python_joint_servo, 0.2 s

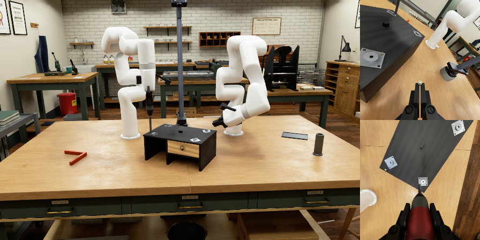R joints 33 -18 -8 122 -2 75 -67, 419 -174 309, 0 2 -100, 100 4 0, 36. L joints 0 -1 -7 146 51 84 -115, 327 175 156, -35 -83 -44, -86 9 51, 2. Camera 1756 -84 585, -96 4 -27, 5 100 -1
right.servo_j([0.569, -0.308, -0.145, 2.122, -0.028, 1.316, -1.170])
right.gripper.move(0.036)
left.servo_j([0.006, -0.010, -0.125, 2.544, 0.898, 1.459, -2.012])
left.gripper.move(0.002)

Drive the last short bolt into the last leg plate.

right.servo_j([0.569, -0.313, -0.147, 2.147, -0.026, 1.292, -1.172])
right.gripper.move(0.000)
left.servo_j([0.038, -0.023, -0.095, 2.626, 0.979, 1.453, -2.299])
left.gripper.move(0.000)
